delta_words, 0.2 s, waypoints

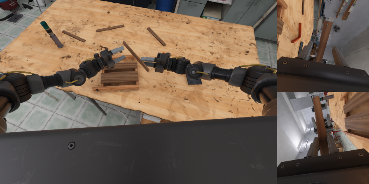R 26 516 440, -98 4 19, 4 100 2, 26. L -92 520 503, 83 1 55, 1 -100 0, 59. Base. Camera 723, 0 90 44, 100 0 0

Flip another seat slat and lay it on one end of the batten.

R left 17 near 6 tipnear 1 tipleft 2 close 11 L right 0
